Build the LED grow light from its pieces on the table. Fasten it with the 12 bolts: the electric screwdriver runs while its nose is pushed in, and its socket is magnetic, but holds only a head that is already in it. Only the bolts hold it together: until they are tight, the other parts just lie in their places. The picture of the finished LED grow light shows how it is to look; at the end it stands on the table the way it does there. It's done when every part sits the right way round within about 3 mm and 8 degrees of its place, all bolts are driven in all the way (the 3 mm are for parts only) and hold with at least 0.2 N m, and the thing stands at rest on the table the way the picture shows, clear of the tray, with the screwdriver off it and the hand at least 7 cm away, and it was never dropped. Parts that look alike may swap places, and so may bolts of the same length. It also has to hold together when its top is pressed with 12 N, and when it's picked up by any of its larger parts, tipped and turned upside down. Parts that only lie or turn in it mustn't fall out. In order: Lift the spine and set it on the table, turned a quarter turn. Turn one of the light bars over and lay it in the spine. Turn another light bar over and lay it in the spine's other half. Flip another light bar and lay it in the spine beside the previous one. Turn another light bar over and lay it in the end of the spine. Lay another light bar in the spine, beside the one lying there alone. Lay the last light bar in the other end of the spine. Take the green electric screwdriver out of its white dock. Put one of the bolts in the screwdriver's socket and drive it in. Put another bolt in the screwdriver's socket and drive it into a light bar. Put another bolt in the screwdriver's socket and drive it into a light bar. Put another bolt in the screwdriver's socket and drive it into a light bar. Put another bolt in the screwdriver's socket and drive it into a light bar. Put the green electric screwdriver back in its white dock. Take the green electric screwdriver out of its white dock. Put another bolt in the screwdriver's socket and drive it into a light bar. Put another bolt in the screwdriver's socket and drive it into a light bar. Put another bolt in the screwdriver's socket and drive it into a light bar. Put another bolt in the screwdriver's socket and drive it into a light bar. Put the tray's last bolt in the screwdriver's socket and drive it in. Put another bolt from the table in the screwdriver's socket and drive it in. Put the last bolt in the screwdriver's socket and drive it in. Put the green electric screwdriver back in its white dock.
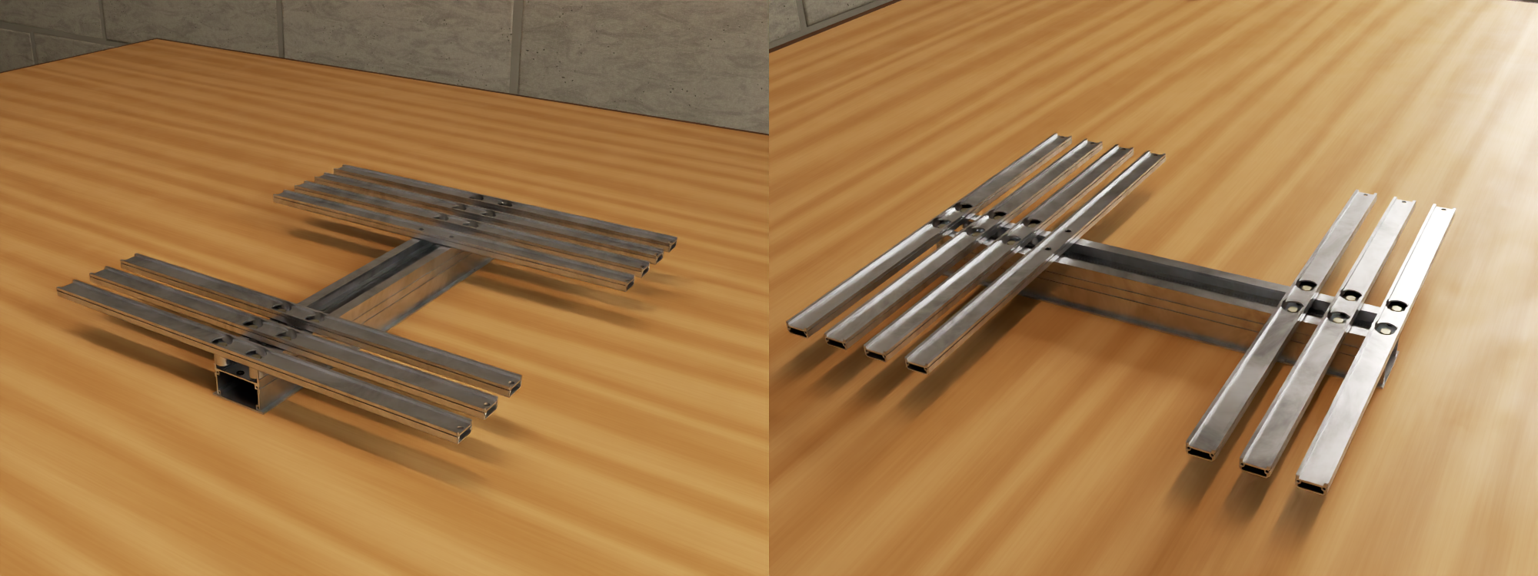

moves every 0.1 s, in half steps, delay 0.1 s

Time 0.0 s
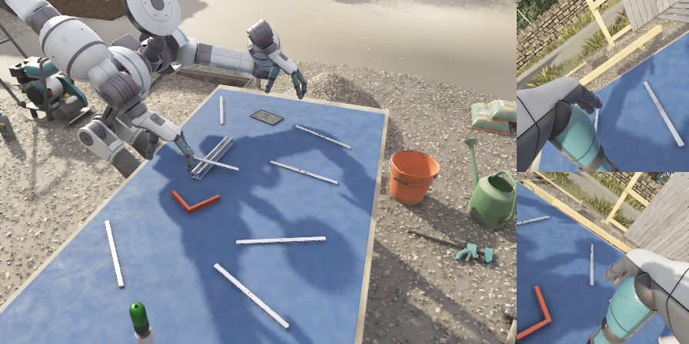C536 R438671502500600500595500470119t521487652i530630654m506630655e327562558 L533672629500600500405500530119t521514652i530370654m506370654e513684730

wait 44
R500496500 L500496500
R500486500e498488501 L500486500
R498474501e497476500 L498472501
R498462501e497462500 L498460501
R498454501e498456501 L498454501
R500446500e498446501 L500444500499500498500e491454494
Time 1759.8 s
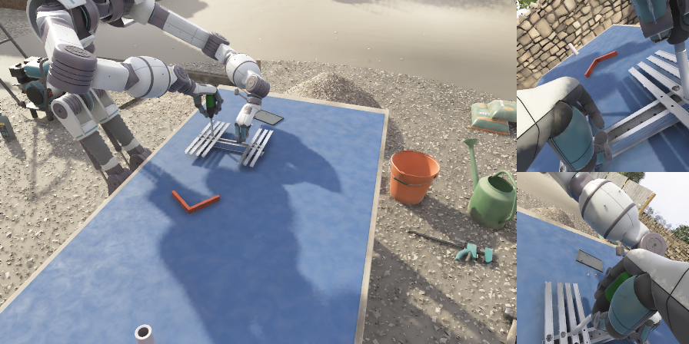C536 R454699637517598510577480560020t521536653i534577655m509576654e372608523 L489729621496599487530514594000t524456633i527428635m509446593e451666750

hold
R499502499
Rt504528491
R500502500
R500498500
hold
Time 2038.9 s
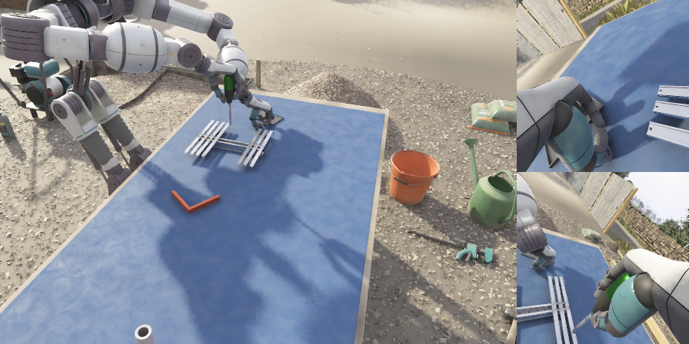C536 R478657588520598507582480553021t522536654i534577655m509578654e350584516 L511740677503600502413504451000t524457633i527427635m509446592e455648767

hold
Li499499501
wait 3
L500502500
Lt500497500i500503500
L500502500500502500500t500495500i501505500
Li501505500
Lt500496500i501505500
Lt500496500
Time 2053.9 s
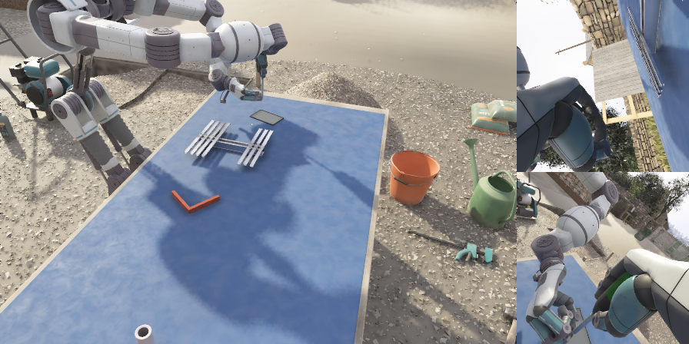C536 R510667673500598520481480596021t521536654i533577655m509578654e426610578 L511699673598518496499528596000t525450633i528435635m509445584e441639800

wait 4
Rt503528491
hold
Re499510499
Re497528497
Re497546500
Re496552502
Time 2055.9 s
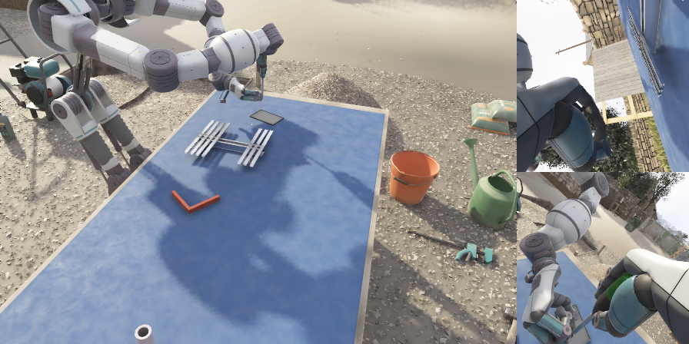C536 R510667673504598519500481598021t521536654i533577655m509578654e421630575 L511699673598518496499528596000t525450633i528435635m509445584e441639800

R497498500501534499500i498486496
R497500500503532500500e479492461
R497498500503532500500
R497498500500532500500t502527491
R497498503500532500500i498487496
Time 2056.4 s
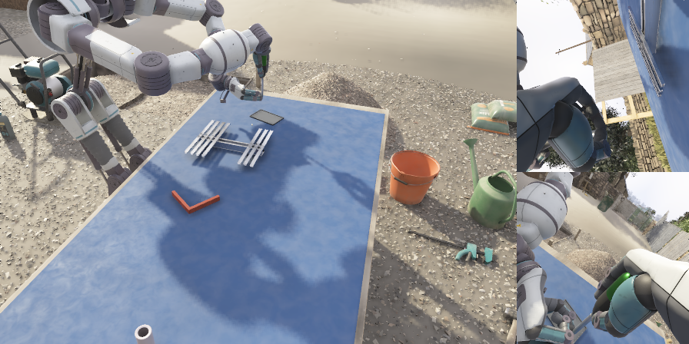C536 R510667673509598518528481594021t521536654i534577655m509578654e416628565 L511699673598518496499528596000t525450633i528435635m509445584e441639800

R499498501501532499500
R499498501501534499500t502526492
R497498500501534499500e489468476
R499496501500532500500 Li500504498
R499498501500532500500i498488496m499488495
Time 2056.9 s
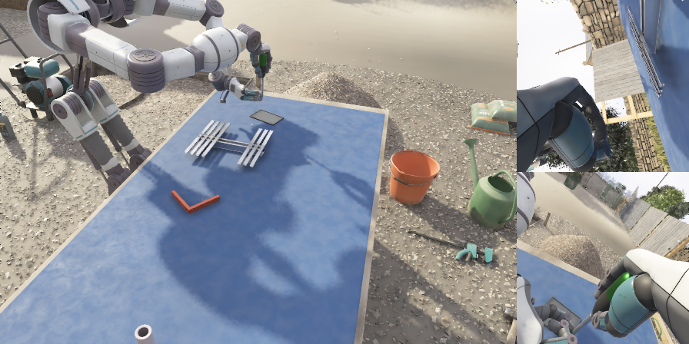C536 R510667673513598515552480583021t521536654i534577655m509578654e414621560 L511699673598518496499528596000t525450633i528436635m509445584e441639800

R499500501500532500500t502525492
R497498500499532499500
R497498500499532499500
R497498503500534500500
R499498501500534500500e503498503
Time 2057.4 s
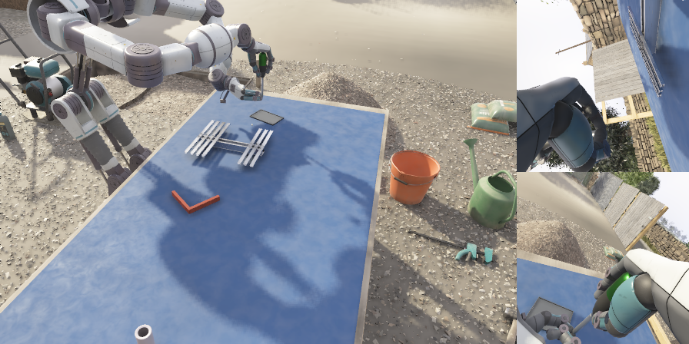C536 R510667673517598510575480563021t521536654i534577655m509578654e413618558 L511699673598518496499528596000t525450633i528436635m509446584e441639800

R499498504500532500500
R500498503499532499500t502526492
R500498503499532499500 L500500500
R499498501499532499500e510504515
R499498501500532500500
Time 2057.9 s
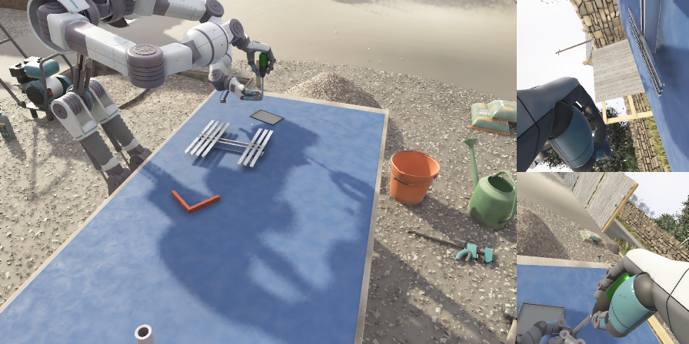C536 R510667673519598505588480542021t521536654i534577655m509578654e415620561 L511699673598518496499528596000t525450633i528436635m509446584e441639800

R500498503500534500500t502525492
R499498504500534500500
R499498504497532500500
R500498503497532500500i497488496e518498531
R500498503497532500500
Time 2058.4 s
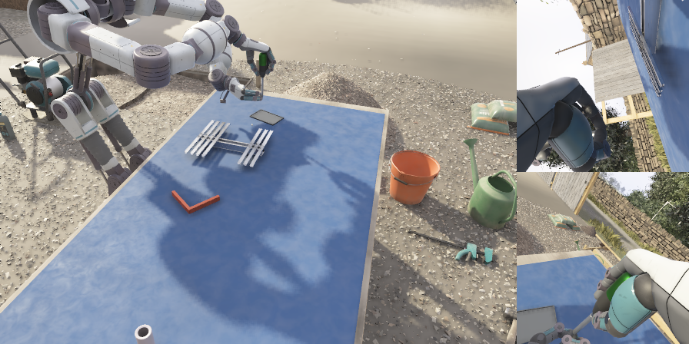C536 R510667674520598500597480515021t521536654i534577655m508578654e418621567 L511699673598518496499528596000t524450633i528436635m509446584e441639800

R499498501500534500500
R499502501499534501500t503526492
R501500501497532500500m500488495e522498538
R500498503497532500500
R500498503497526500500
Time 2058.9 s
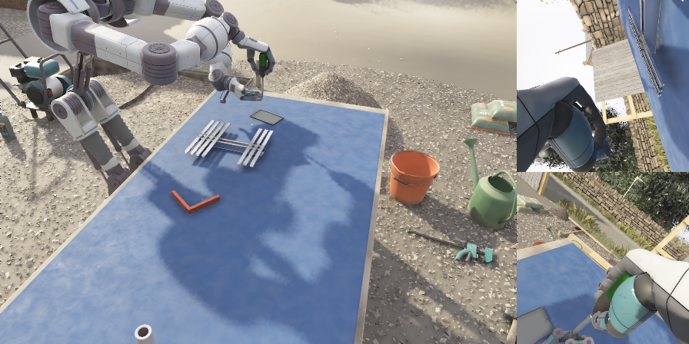C536 R510667673519598494597480487021t521536654i533577655m509578654e423622575 L511699673598518496499528596000t525450633i528436635m509445584e441639800

hold
R500496500499504501500
R499494499
R500490500
R500486500t502526492
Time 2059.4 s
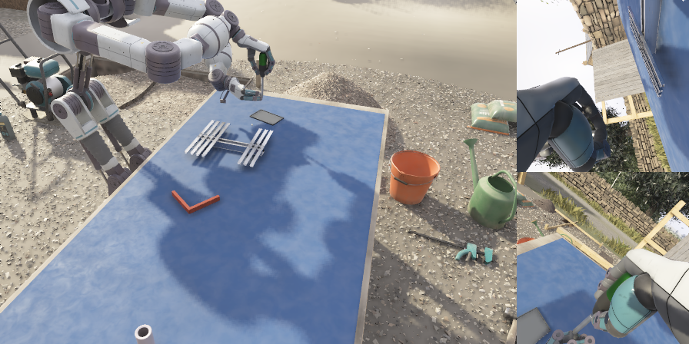C536 R510666674518598493596480481021t521536654i533577655m509578654e424622578 L511699673598518496499528596000t525450633i528437635m509445584e441639800

R500482500 Lt500496498
R499474499e501482499 Li500501499m500500501
R499472499 Lm500500502
R499476499 Lt500496498i500502499m500500501
R499486501 Lt501495497i501504498m500500498
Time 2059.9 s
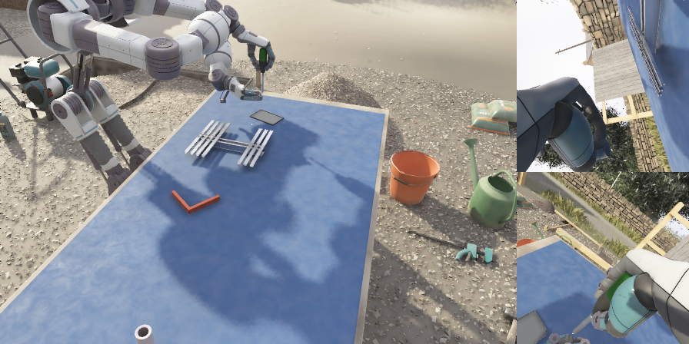C536 R510661673518598493596480481021t521536654i533577655m509578654e425619577 L511699673598518496499528596000t524450633i528436635m509446585e441639800

Lm500500497
Lm500500497
Lt500495498m500499497
hold
Li500503499
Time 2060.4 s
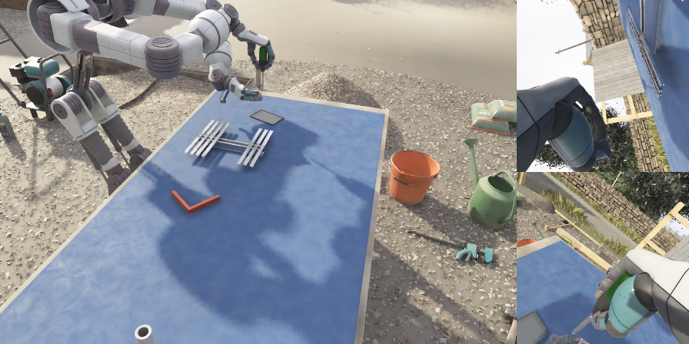C536 R510660674518598493596481481021t521536654i533577655m509578654e425619578 L511699673598518496499528596000t524449633i528436635m509445580e441639800

Lt500496498m500500501
Lt500497498i500502499
Lm500501503
Lm500501503
hold
Lt501496498
hold
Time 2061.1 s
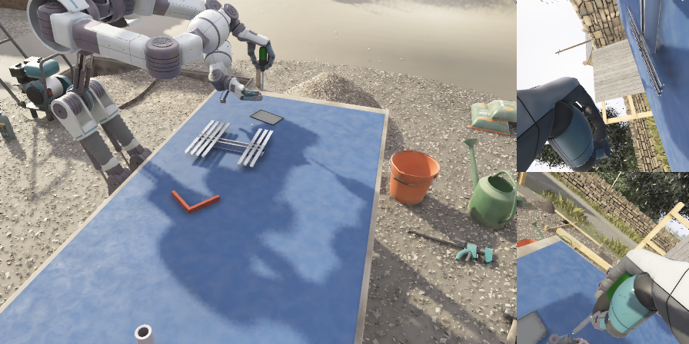C536 R510660674518598493596481481021t521536654i533577655m509578654e425619578 L511699673598518496499528596000t524449633i528436635m509446584e441639800

hold
hold
hold
Lm500500499
Rt501526492
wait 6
